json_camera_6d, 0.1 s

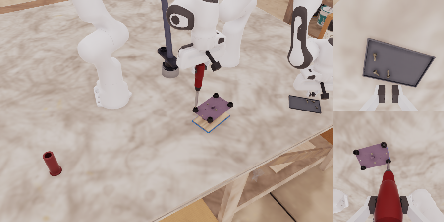R 132 -168 1090, 0 72 70, -88 33 -35, 37. L 709 -84 1348, 0 72 70, -100 0 0, 11. Camera 1705, 0 -72 -70
{"right": {"position": [0.132, -0.168, 1.090], "rotation": [0.483, 0.611, -0.627, -0.876, 0.335, -0.348], "gripper": 0.037}, "left": {"position": [0.709, -0.084, 1.348], "rotation": [-0.004, 0.698, -0.716, -1.000, -0.005, 0.001], "gripper": 0.011}}

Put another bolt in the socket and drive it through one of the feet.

{"right": {"position": [0.133, -0.162, 1.095], "rotation": [0.483, 0.611, -0.628, -0.876, 0.335, -0.348], "gripper": 0.027}, "left": {"position": [0.709, -0.084, 1.349], "rotation": [-0.004, 0.698, -0.716, -1.000, -0.005, 0.001], "gripper": 0.011}}
